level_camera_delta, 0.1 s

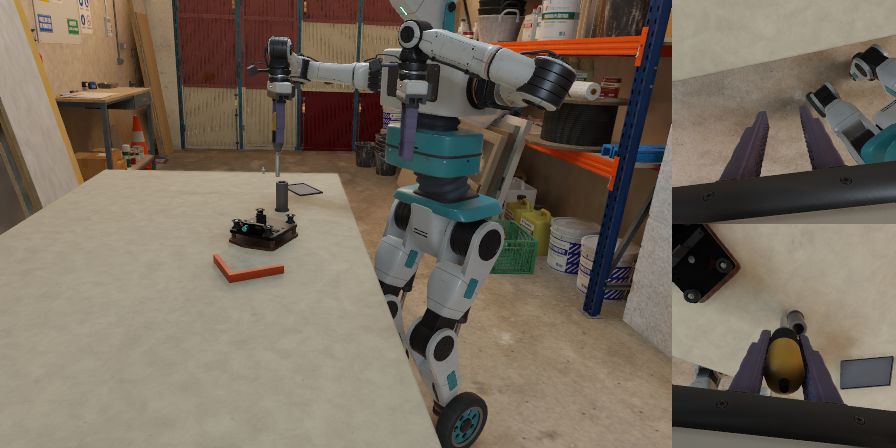R -167 249 1525, -2 100 -1, -32 1 95, 34. L 171 213 1154, 0 100 0, -3 0 100, 40. Base. Camera 491, 1 32 95, 100 -4 0

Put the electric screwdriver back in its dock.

R507498524501500499490 L500500500500500500500 B500500500
